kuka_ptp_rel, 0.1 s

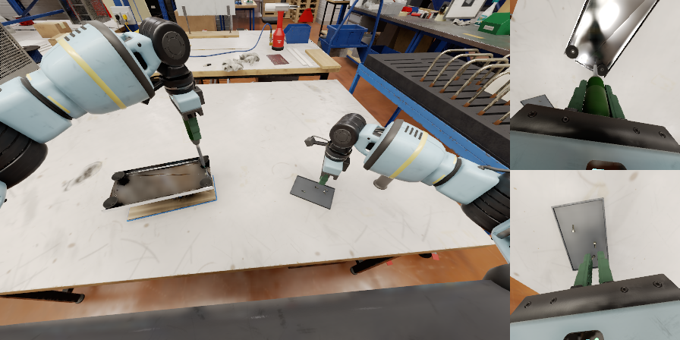R joints 93 45 -72 93 73 -91 160, 541 -272 61, 0 0 -100, 90 -44 0, 12. L joints 120 21 -80 71 89 -102 -11, 604 136 241, 0 0 -100, 87 49 0, 31. Torso joints 396. Base. Camera 195 -6 537, 65 -5 -76, -8 -100 0

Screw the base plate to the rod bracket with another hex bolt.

L: PTP_REL {A1 -0.06, A2 0.09, A3 0.00, A4 0.18, A5 -0.01, A6 0.03, A7 0.08}
L: GRIP(1.0)
